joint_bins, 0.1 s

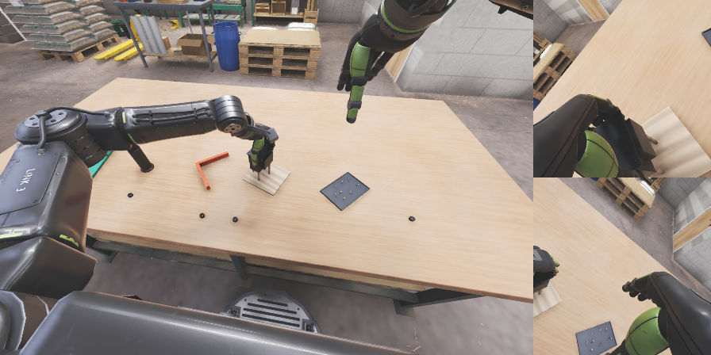R joints 123 33 -85 106 -93 93 -107, 452 -87 1113, 0 0 -100, 100 0 0, 96, tips 15 -12 123, 21 106 124, 4 106 125, -13 107 122, -28 104 102. L joints 89 39 -93 102 62 -59 47, 538 91 863, 0 0 -100, -91 42 0, 73, tips 15 -3 125, 21 -91 125, 4 -91 125, -13 -91 121, -28 -89 109. Torso joints 324. Base. Head 9 50. Camera 98 12 1288, 63 10 -77, 15 -99 0

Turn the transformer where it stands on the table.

128 128 128 128 128 128 128 255 128 128 128 128 128 128 128 128 128 128 128 128 128 128 128 128 128 128 127 130 129 124 154 128 128 128 128 128 128 128 128 129 128 128 128 128 128 128 128 128 128 128 128 128
